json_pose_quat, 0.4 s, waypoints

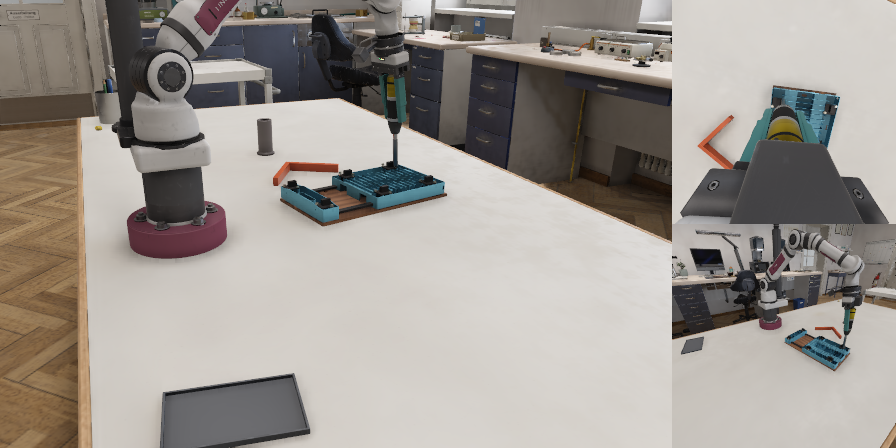R 505 143 917, 17 4 -99, 22 -97 0, 33. Camera -107 -1009 1186, 35 86 -38, 93 -38 0
{"arm": {"position": [0.505, 0.143, 0.917], "rotation": [0.011, -0.990, -0.112, -0.085], "gripper": 0.033}}

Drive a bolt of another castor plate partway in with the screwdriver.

{"arm": {"position": [0.512, 0.144, 0.915], "rotation": [0.007, -0.992, -0.111, -0.058], "gripper": 0.001}}
